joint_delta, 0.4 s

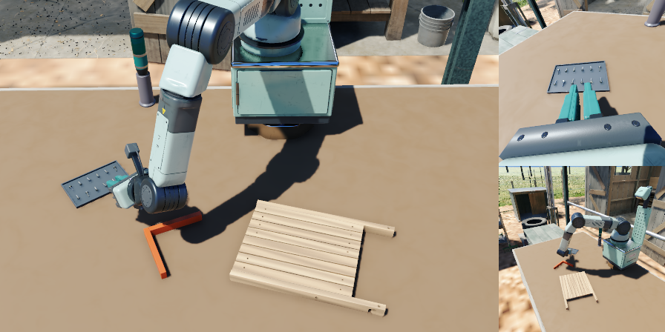R joints 22 74 -6 87 -57 65 -22, 309 -394 48, -63 -61 -48, -70 72 0, 12. Camera 1209 -91 915, -74 0 -67, 1 100 0

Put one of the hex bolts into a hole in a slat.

R525512502490492498502500
